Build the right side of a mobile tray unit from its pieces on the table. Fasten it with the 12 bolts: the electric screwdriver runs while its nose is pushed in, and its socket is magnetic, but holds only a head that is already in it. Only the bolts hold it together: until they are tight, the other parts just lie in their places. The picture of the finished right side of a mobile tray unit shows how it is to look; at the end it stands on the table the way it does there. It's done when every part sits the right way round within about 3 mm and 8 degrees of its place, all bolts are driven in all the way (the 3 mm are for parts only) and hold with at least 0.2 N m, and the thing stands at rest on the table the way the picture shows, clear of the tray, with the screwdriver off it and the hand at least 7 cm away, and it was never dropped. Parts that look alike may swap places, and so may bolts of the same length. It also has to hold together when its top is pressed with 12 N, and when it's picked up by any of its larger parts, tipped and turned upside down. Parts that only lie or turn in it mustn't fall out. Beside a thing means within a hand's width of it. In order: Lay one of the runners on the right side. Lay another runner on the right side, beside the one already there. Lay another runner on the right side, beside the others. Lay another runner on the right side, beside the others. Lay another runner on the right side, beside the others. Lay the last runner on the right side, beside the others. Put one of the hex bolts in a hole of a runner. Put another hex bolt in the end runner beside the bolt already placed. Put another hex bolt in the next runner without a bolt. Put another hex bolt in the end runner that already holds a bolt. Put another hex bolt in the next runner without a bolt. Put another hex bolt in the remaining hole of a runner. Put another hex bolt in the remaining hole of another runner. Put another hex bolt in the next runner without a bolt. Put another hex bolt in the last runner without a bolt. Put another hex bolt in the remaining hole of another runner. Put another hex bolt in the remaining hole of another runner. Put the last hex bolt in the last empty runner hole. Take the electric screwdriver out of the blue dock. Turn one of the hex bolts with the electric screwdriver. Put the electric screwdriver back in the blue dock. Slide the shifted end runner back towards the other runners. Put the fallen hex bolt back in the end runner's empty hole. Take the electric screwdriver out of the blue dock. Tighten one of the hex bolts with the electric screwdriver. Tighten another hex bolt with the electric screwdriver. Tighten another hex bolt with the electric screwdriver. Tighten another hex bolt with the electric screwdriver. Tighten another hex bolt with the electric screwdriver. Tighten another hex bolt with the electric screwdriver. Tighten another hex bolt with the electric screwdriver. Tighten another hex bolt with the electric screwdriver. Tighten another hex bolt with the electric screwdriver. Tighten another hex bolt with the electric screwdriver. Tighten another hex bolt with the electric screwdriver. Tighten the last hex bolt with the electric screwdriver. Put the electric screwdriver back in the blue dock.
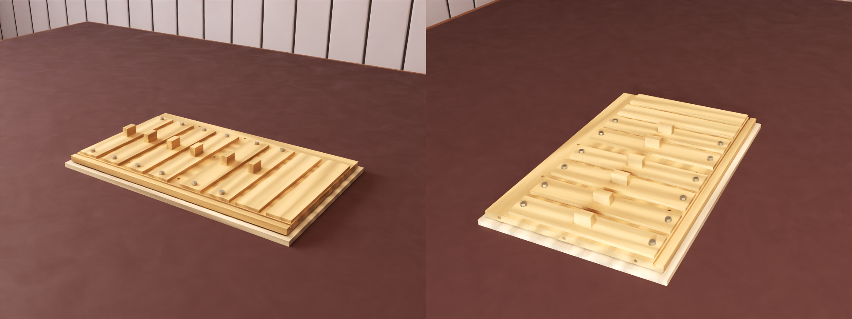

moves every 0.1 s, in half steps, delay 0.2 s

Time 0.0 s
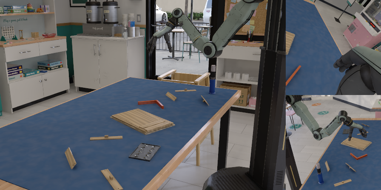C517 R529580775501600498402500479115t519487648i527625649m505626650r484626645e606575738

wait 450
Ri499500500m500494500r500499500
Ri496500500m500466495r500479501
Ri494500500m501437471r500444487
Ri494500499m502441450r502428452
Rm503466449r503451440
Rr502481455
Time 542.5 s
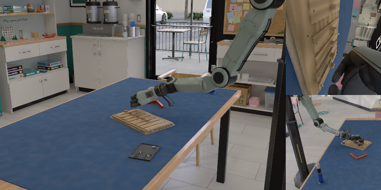C517 R488651696448557564423500437000t522543629i524570630m508553589r487549580e597590622

R509490412482490486500
R511492406481490484500
R510496404481488483500
R508498405481488483500
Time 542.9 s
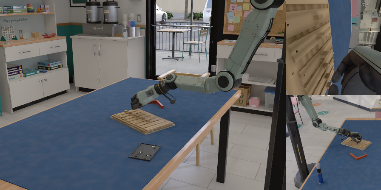C517 R490649680450568554426500432000t522543629i524570630m508553589r487549580e601594615

R506500406481488483500
R507502404481488483500
R507502404481488483500
R505502404482486480500
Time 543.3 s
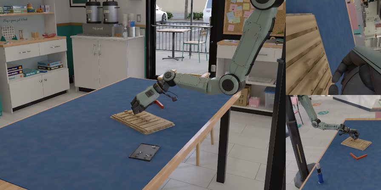C517 R492649658456581539432499426000t522543629i524570630m508553589r487549580e603596609

R502502406482486480500
R502500406482488480500
R503500403482488480500
R504500403483488479500
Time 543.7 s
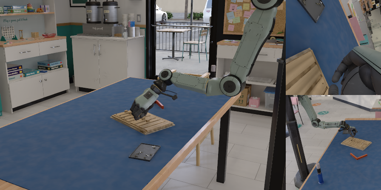C517 R493650637465591524439498421000t522543629i524570630m508553589r487549580e602596605

R505502404483488479500
R503504405483486479500
R505508404485486478500
R508510405485488478500
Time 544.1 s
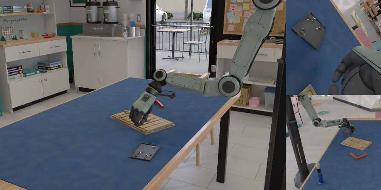C517 R495650615479597510445497416000t522543629i524570630m508553589r487549580e599595603

R506508406486488480500
R505508404486488480500
R506510402485488478500
R504512403487488477500
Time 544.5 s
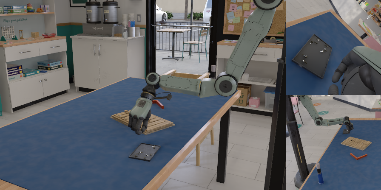C517 R496652594494600499453496412000t522543629i524570630m508553589r487549580e593594600

R506516406487488477500
R504514416489488481500
R503512428490490485500
R502508448492494488500
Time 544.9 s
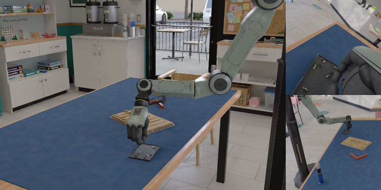C517 R498655572512599490461495408000t522543629i524570630m508553589r487549580e584590596

R502506468497498493500
R503502483498498496500
hold
hold
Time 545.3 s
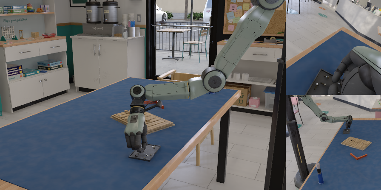C517 R498657559522597486465494406000t522543629i524570630m508553589r487549580e577587593

R498500501
hold
hold
hold
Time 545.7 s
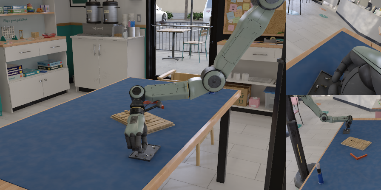C517 R498657559523596486466494406000t522543629i524570630m508553589r487549580e576587593

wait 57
R504502498500502500500
R507506497500504500500
R512512497500504500500
R513516496500506500500
R513518496
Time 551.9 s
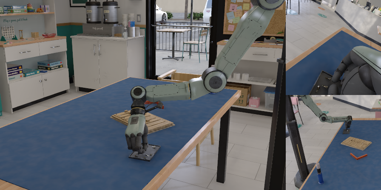C517 R499658558522596485464494407000t522543629i524570630m508553589r487549580e577587593

R507514497498502501500
R504510498
R500508500500502500500
R500506500
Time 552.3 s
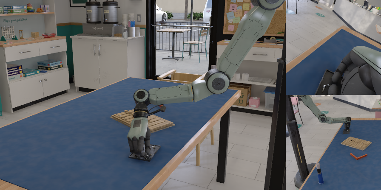C517 R501661557522596484462493408000t522543629i524570630m508553589r487549580e580589592

hold
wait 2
Rt500499501
hold
hold
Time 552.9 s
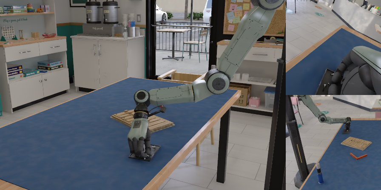C517 R501662557522596484461494408000t522543628i524570630m508553589r487549580e581589592

hold
R502500499
R502496499
R502498499
R502502499
R500504500
hold
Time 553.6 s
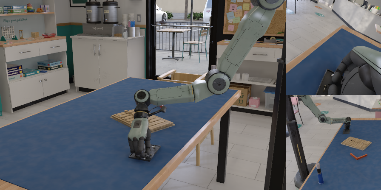C517 R502661557522596484461494408000t522543629i524570630m508553589r487549580e581589592

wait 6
Rt500504500i501497500
Rt500505500i501496500
Ri501496500
Rt500504500i500496500
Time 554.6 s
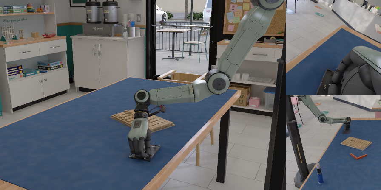C517 R502662557522596484461494408000t522545629i525568630m508553589r487549580e581589592

Rt500500499i500499499r500500499
Rm500500498r500500497
Rm500500497
R500498500m500500496r500500497
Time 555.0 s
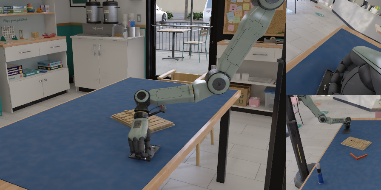C517 R502662557522596484461494408000t522547629i525567631m508553589r487549579e581589592

R500496500
R500496500r500501498
R500492500m500500499
R500490500
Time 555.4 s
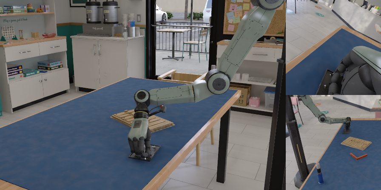C517 R502661557522596484461494408000t522546628i525567630m508553585r487549576e581589592

R500488500
R500484500
R500486500
hold
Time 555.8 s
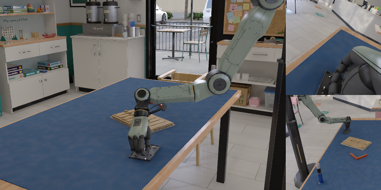C517 R502659557522596484461494408000t522546628i525567630m508553584r487550575e582590592

hold
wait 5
R499498503
R498496510502500504500
R493492523504502509500
